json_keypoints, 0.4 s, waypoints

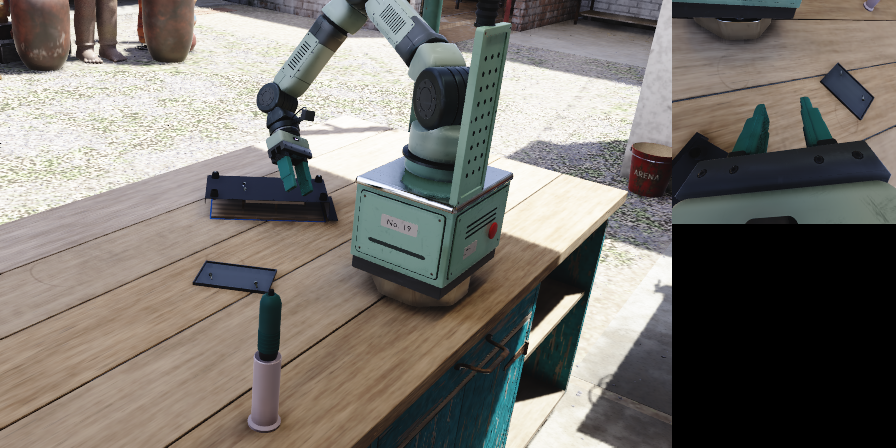R 323 -3 878, -65 41 -64, 18 90 39, 42. Camera -594 1245 1478, 50 -77 -40, -82 -57 8
{"arm": {"points": [400.1, -51.8, 955.0, 316.9, -30.5, 865.7, 328.4, 25.5, 890.0]}}

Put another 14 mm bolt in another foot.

{"arm": {"points": [384.7, 15.7, 964.3, 318.6, 5.4, 860.0, 302.1, 60.5, 883.5]}}
